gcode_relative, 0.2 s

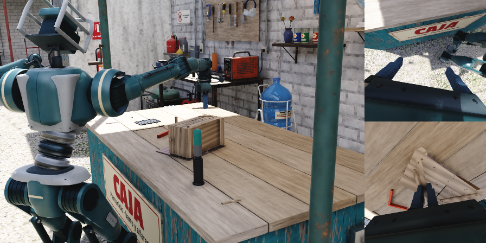R 603 -419 216, 0 0 -100, -93 -36 0, 11. L 392 324 272, 12 -33 -94, -94 -34 0, 109. Base. Camera -1186 -925 599, 92 32 -24, 32 -95 -3

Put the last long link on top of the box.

T1 G91 G1 X0.0 Y0.0 Z0.0 A0.0 B0.0 C0.0 S0.0
T2 G91 G1 X0.4 Y0.3 Z-0.4
M100 (base) -0.5 -0.6 -0.2
